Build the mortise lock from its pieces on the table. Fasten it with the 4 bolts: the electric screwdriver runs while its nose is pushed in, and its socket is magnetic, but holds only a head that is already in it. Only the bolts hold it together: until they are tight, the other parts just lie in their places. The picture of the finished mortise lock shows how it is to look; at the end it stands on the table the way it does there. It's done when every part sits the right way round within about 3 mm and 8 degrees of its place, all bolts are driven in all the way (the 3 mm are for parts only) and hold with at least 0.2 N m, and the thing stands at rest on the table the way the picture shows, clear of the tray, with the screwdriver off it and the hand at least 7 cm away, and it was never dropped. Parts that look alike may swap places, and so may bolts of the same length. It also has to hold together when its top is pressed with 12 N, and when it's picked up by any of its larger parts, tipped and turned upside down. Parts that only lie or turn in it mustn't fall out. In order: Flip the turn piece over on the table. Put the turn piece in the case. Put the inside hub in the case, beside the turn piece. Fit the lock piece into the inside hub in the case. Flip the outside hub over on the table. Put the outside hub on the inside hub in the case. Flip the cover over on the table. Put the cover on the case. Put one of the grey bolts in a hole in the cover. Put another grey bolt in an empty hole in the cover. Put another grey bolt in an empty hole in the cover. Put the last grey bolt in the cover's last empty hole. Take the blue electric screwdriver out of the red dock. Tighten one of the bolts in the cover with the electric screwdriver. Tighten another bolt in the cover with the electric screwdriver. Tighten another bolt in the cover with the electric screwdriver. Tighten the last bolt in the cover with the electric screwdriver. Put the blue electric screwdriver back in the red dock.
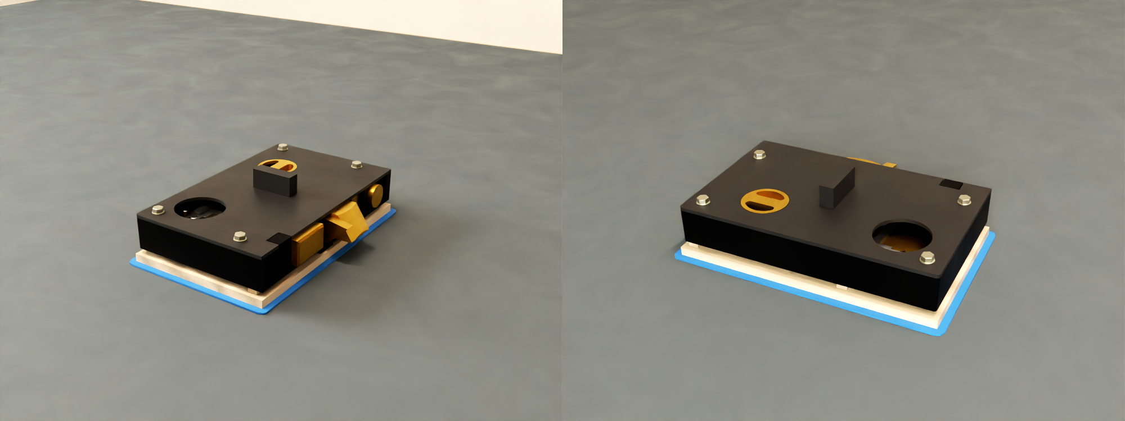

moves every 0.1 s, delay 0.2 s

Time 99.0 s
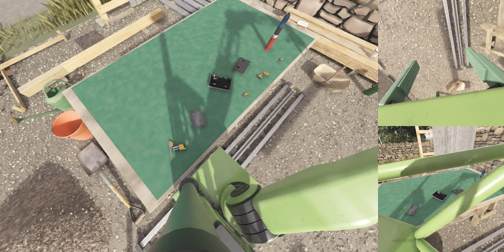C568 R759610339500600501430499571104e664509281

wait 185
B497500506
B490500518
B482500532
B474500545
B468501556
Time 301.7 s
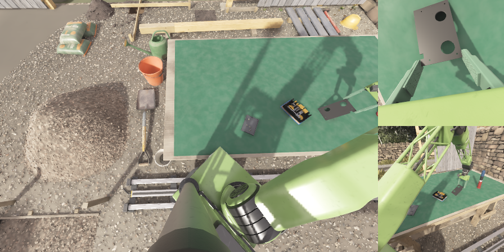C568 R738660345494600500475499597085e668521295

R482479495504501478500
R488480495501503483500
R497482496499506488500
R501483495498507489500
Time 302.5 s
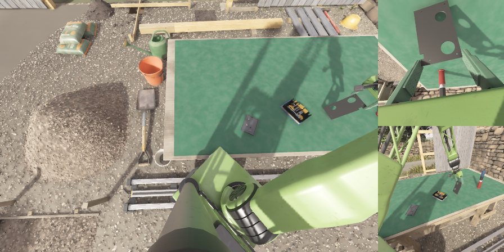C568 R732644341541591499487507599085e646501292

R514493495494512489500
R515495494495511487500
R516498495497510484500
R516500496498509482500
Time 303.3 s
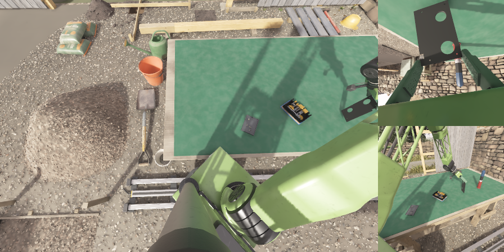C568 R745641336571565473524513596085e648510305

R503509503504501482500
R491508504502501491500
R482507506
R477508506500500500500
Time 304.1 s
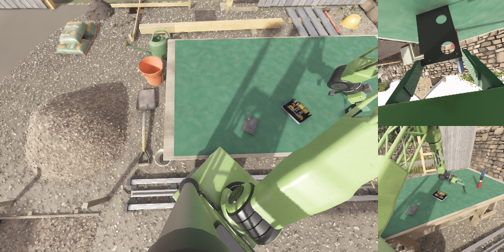C568 R737647340585546475529500596086e646517316

R479513506502501507500
R480514506502500507500
R480516506502500507500
R482518505502500507500
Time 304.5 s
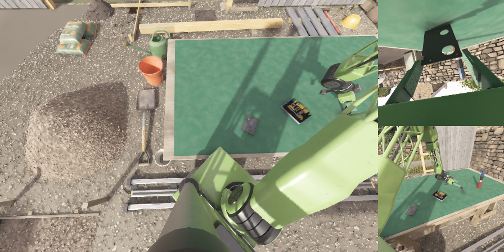C568 R728653342580554476529500596086e642517318

R484520505502500507500
R485522505502500507500
R486523504502500507500
R488523503502500507500
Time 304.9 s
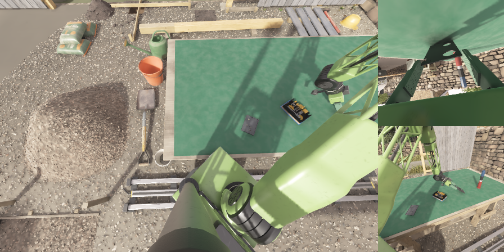C568 R721661345575563477529499596086e641519321

R491521503502500507500
R494518502501500506500
R496515501501500505500
R497514501502500506500
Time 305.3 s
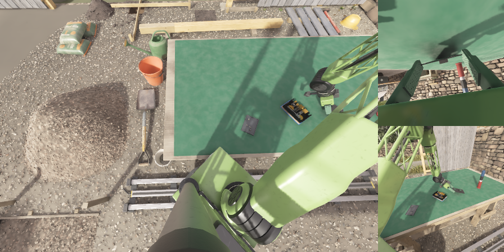C568 R716671346569570479529500596086e643523324

R498511501502500505500
hold
hold
hold
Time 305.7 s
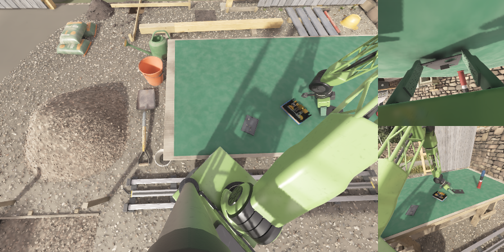C568 R715676346564574481530499596085e645524324

hold
hold
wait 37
R500501500500500500514
R500501500499499499504
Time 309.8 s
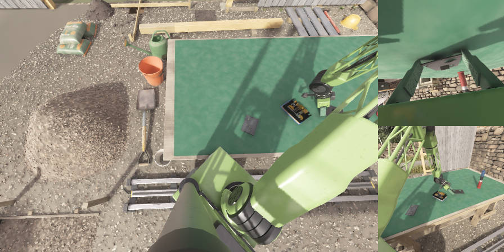C568 R715676347564575481529499596085e645524324

R500500500499499499506
R500501499500500500500
R500500499500500501496
R500493500501501500500
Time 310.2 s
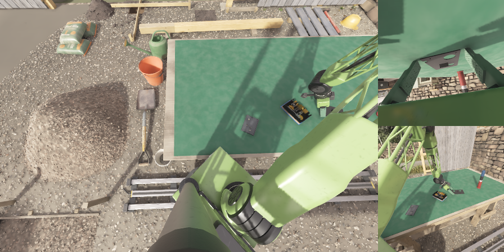C568 R715676347564574481529500596099e645524324

R500485499502504500489
R503483497506513502500
R508487495510524504494
R511491494513529505500
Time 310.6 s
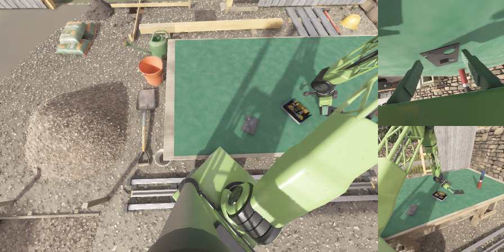C568 R716671346562576478538496592086e644520321

R510494494515530505494
R510497494515530506500
R511498495515530507494
R511499496516530507500
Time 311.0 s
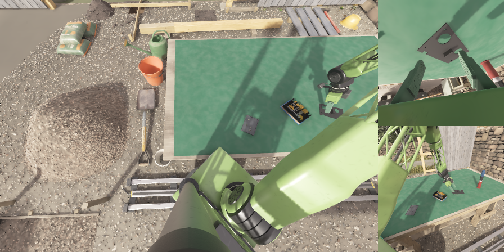C568 R721668342543586472575483563072e648519315

R510500497516529507495
R510501498516529508500
R510502498517529509500
R510504499516528509500
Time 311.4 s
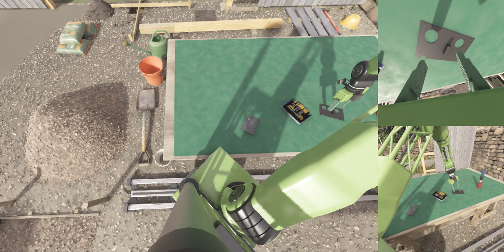C568 R725669339521595479597483519062e657519306

R510506499515527508500
R507507500512522507500
R504505500508514505500
R501503501504507503500
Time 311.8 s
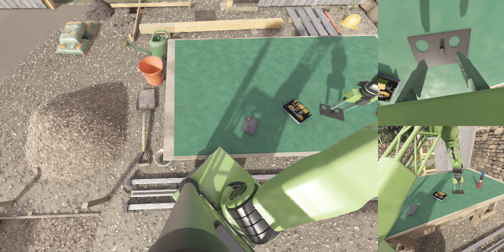C568 R728671338504600496597495477062e665521299

R500501500
R500500500501500500500
hold
hold
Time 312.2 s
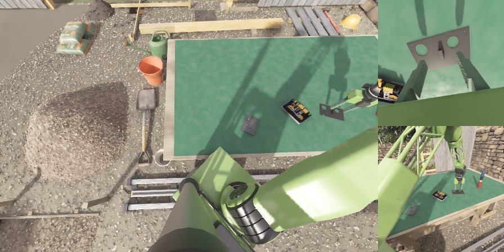C568 R728672338501600499596499471062e667521297

hold
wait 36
R500502500500500500473
R500509500
R501517500499500500460
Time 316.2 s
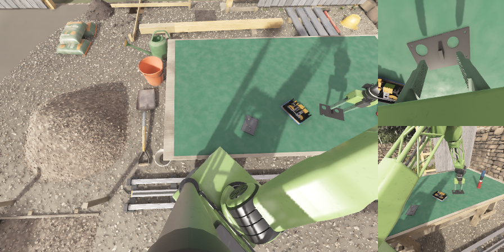C568 R728673338501600500596499471061e667521297

R501520500499501501474
R500519500
R500513500
R500508501
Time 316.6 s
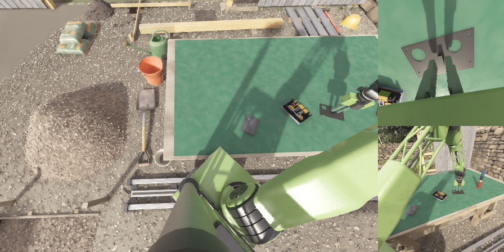C568 R729680338500600499595499470020e670527300

hold
R501501500500500500489
hold
R500502499
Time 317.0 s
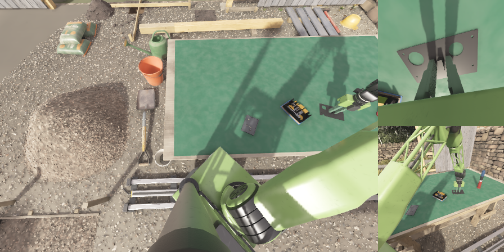C568 R729682338500600499595499470008e671528300

R500502499500500500492
hold
hold
hold
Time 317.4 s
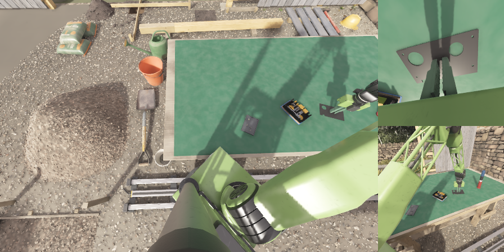C568 R729683338500600499595499470007e671528300

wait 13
R500496500500498500500
R498487500500496499500
R492479500501488499500
R483477502501476499500
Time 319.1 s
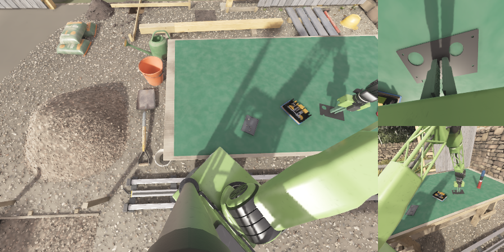C568 R728681338501600499596499473007e670526300

R476480502501469499500
R472484501500467499500
R471487500500466499500
R470490501500466499500
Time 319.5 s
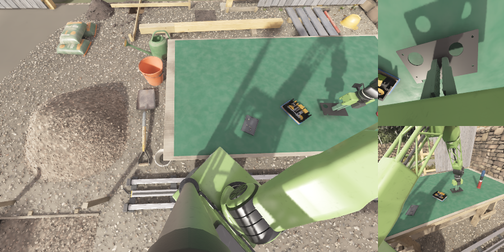C568 R720672339503600501599497516007e661517298

R470490500500467500500
R470492500499467500500
R470493499499466500500
R469495499499466500500
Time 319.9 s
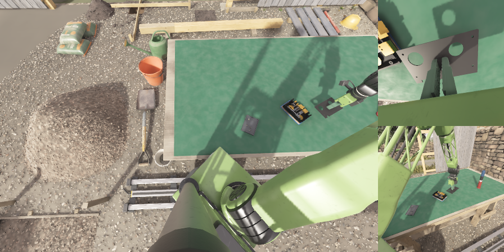C568 R707668341503600502578496563007e653510298

R469496500500467500500
R470497501500467500500
R470498501499466500500
R470499501499466500500
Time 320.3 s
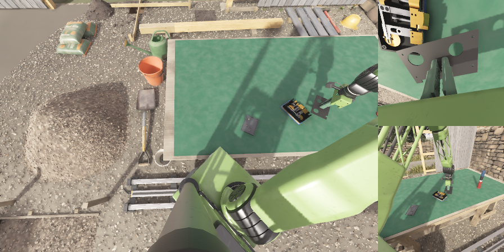C568 R695666342503600503542496591007e645505299

R470500500499467500500
R471503500499467500500
R473506499499467500500
R475508499499467501500
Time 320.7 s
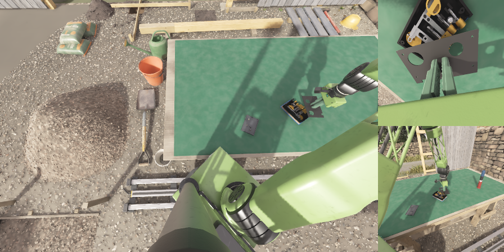C568 R681666343502600503490497600007e639502302

R480511499499473501500
R488513498499483501500
R495510499499492501500
R498504500
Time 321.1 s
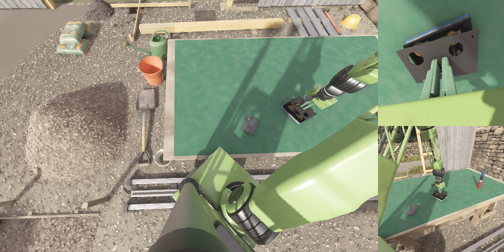C568 R671671343500600502449499586007e637503305

R499500500
hold
hold
hold
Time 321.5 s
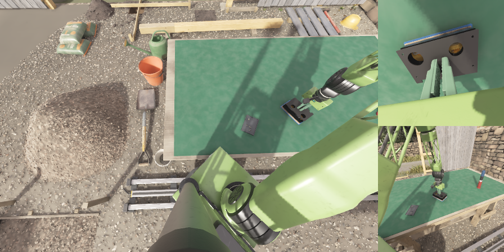C568 R670673343500600501445499584007e637504306

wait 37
R500500500500500499500
R500501501
R500502501
R501503500
R500502500
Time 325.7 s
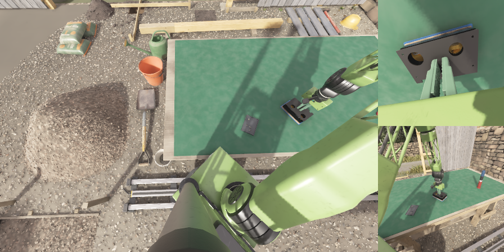C568 R670674343500600501445499584007e637505307

R500502500
hold
R500502500
R500502500
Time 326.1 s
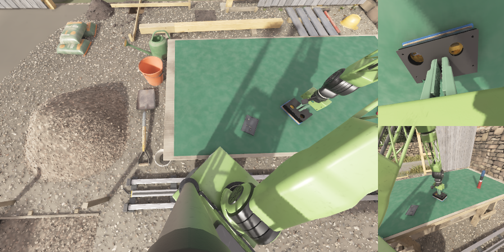C568 R670675343500600501445499584007e638505307

R500502500
R500501500
R500502500
hold
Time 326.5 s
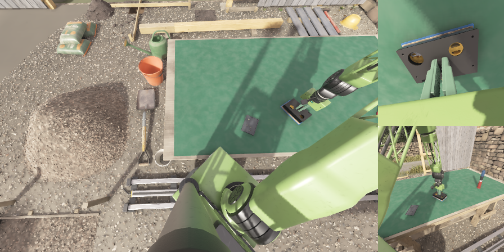C568 R670676343500600501445499584007e638506308

R500502500500500499500
R501502500
hold
hold
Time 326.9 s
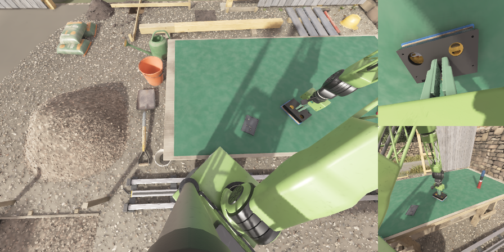C568 R670676343500600501445499583007e638506308

R501501501
R500501501
hold
R499502500
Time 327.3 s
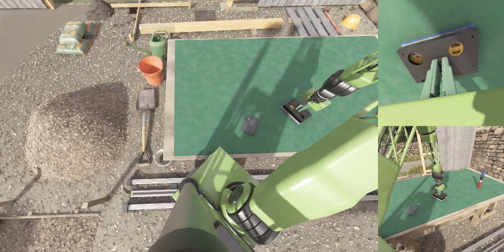C568 R670676343500600501445499584007e638506308

R499502499
R500501499
R501501499
R502502499
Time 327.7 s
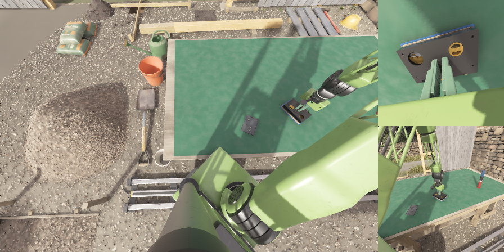C568 R669676343501600501445499584007e638506308

R502502500
R501501501
hold
hold
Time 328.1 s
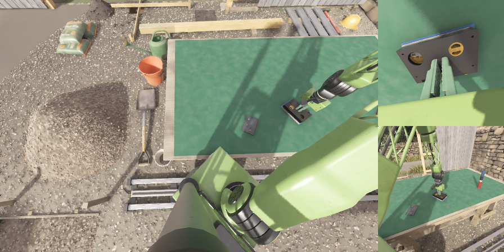C568 R670676343501600501445499584007e638506308

R500502500
hold
R500501500
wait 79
R500502500500500500514
R500501500500500500506
R500499500
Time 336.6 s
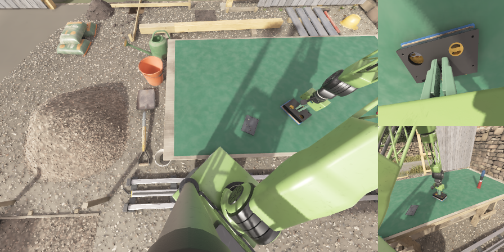C568 R670676343501600501445499584010e638506308

hold
R501498500
R501492499
R500486499
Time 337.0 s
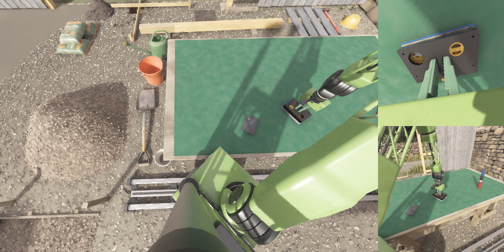C568 R670675343501600501445499584013e638506308

R500480500
R501479501
R500482500
R500487500
